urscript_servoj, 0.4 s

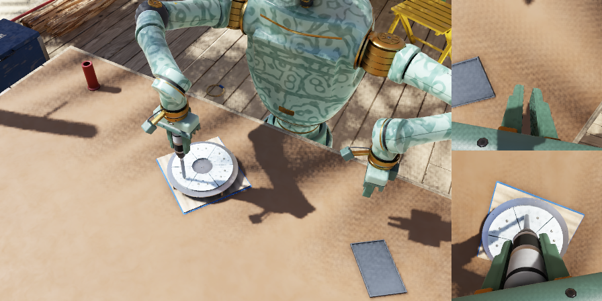R joints 123 25 -105 79 140 -103 84, 597 -135 182, 0 1 -100, 1 -100 -1, 33. L joints 110 76 -93 123 -124 111 -71, 433 350 123, 0 1 -100, -99 -15 0, 10. Torso joints 201. Base. Camera 1157 340 976, -57 -34 -75, -51 86 0
servoj([2.1446, 0.4283, -1.8370, 1.3834, 2.4438, -1.8047, 1.4577]) # right
rq_move(179) # right
servoj([1.9127, 1.3329, -1.6152, 2.1482, -2.1722, 1.9423, -1.2393]) # left
rq_move(231) # left
set_torso([0.201])
set_base([0.000, 0.000, 0.0000])

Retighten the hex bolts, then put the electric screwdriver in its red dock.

servoj([2.1325, 0.4388, -1.8388, 1.3988, 2.4263, -1.7917, 1.4564]) # right
rq_move(203) # right
servoj([1.9110, 1.3334, -1.6160, 2.1483, -2.1723, 1.9405, -1.2385]) # left
set_base([0.000, 0.000, 0.0001])
